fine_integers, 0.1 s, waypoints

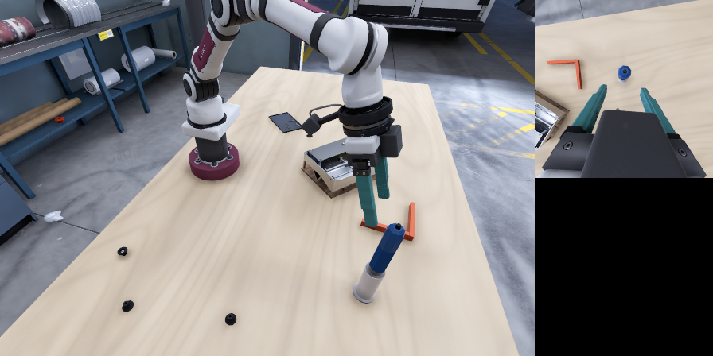R 482 -307 266, 34 -10 -93, -26 -96 1, 62. Camera 400 -648 591, -23 71 -66, 95 30 0
48179,-30738,26620,30099,-4019,5576,6202

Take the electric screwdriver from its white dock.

49502,-30967,23749,30052,-3954,5651,4402
